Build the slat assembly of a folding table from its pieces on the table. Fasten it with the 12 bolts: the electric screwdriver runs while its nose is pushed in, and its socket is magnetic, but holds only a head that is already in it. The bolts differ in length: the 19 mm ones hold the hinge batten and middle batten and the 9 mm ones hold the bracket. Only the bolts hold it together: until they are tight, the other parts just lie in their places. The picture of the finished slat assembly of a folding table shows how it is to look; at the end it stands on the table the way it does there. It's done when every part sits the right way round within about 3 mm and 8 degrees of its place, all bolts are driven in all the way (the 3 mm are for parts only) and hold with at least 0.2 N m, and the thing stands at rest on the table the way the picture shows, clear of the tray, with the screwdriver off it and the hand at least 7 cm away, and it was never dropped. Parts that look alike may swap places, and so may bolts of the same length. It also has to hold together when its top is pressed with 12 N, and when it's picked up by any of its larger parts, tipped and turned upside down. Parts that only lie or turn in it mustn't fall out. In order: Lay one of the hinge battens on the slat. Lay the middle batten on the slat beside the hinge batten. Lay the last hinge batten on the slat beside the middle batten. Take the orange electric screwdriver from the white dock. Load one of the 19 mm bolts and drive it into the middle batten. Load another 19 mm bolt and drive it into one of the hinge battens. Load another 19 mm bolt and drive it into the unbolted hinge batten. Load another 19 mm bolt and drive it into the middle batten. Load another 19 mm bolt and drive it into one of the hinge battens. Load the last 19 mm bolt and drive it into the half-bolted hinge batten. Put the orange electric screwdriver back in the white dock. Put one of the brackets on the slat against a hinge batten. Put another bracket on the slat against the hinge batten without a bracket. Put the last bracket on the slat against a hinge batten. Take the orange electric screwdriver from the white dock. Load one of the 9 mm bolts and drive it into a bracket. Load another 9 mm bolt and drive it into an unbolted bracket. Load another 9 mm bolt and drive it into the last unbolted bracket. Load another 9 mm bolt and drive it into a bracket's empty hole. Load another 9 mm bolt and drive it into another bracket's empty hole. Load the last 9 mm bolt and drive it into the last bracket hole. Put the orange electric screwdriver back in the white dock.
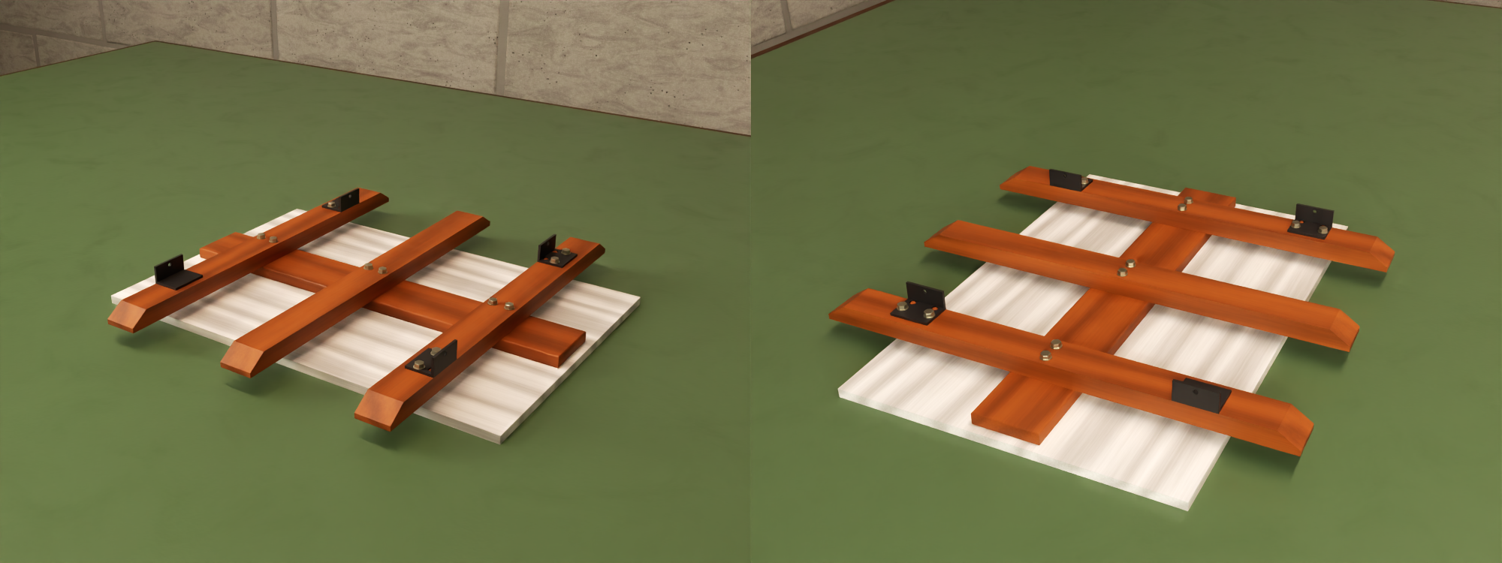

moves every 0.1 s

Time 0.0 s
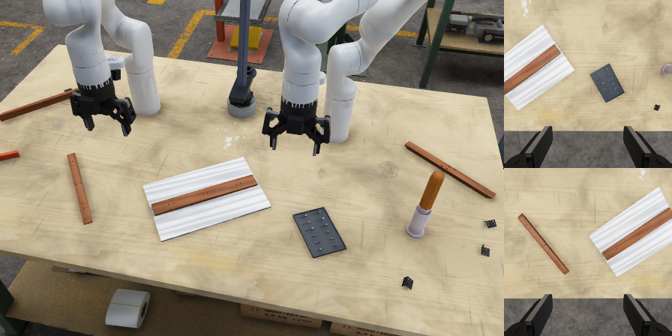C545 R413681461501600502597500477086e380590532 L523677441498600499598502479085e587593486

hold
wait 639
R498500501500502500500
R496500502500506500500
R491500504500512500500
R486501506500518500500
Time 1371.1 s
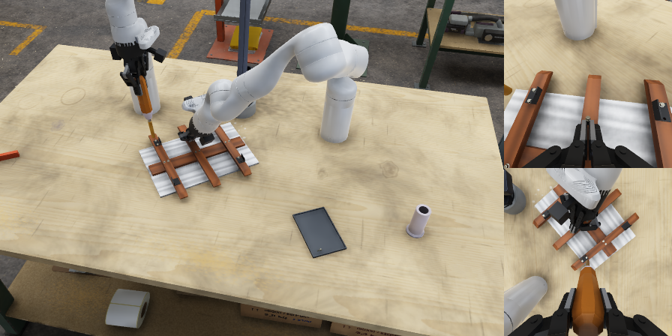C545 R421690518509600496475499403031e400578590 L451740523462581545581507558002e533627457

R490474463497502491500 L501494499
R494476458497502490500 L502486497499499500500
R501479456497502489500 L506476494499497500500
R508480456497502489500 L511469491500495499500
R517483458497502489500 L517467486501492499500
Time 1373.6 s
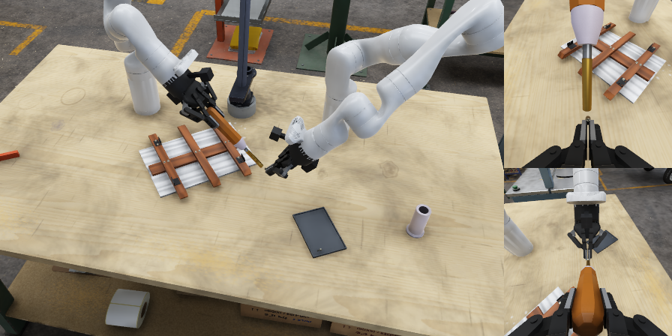C545 R476689483567571477465503407031e413578556 L512723470440578520530499595002e622619473

hold
R500499500499500499500
hold
hold
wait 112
R501500501
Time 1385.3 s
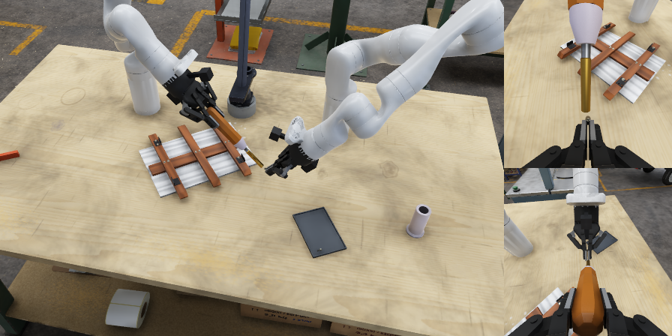C545 R476689483567570477465503406031e413578556 L512724470440577520531499595002e622620473

R502501501
R503502501 L500499500
R503502500
R503503500
R503503500
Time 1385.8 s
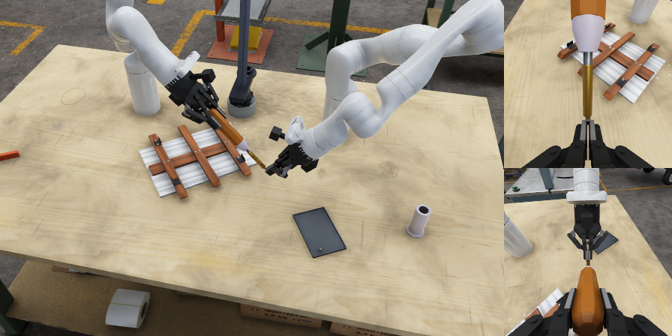C545 R478691483567570476465503407031e414579555 L512723470440577520530500595002e622619473

R503502500 L500500500500500500507
R504502499
R504503499 L499499500
R505503500
R505503500
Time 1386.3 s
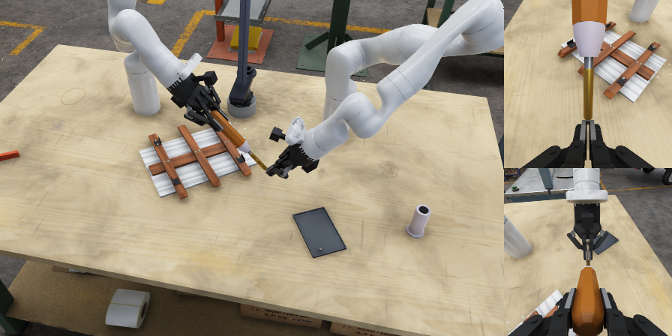C545 R479692482567570476464503407031e414579554 L512724470440578519530499595002e622619473

R505503500 L498498501500500501500
hold
R502502501
R501501501
R501500501
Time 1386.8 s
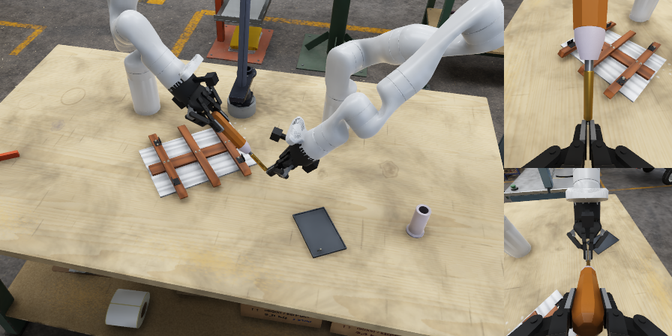C545 R479693482567570476464502407031e415579553 L513724470440578519530499595002e622619474

R500498500
hold
R501498500
hold
hold
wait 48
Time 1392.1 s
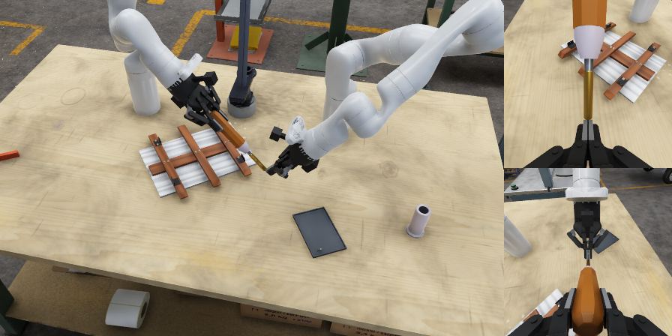C545 R479692482567571476464502407031e414579554 L512723470440578519530500595000e622619474

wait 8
R501498500
L498500501500500500514
L498500501500500500503
R501498500
R498498500
hold
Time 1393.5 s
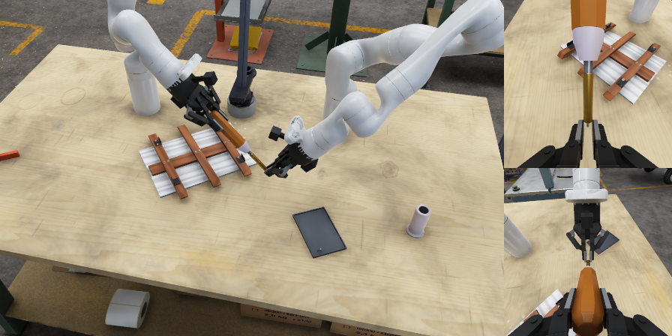C545 R479692482567570477465503406031e414579554 L512723470440578519530500595011e621619473

L502498499
L505496498
R498498501 L509491495501498499500
R495497502 L512486494503496498500
R490494506502500504500 L514485490505491496500
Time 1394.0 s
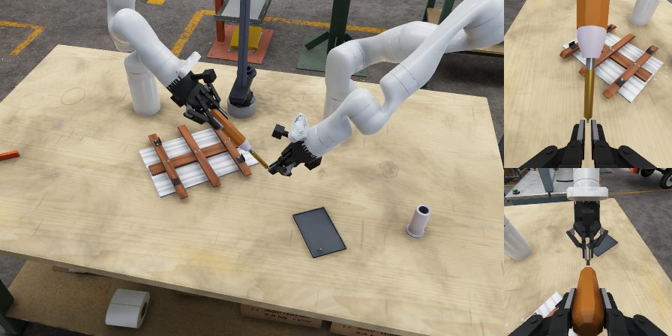C545 R478691483568569476464502407031e414579555 L515720468441578519527497596008e624617477

R490488510502500503500 L512488491508487494500
R491486516501500504500 L509494492509486494500
R492488520502500506500 L506497493509486494500
R494489522502499507500 L505499493509487494500
R495490522502500507500 L504499494508488494500
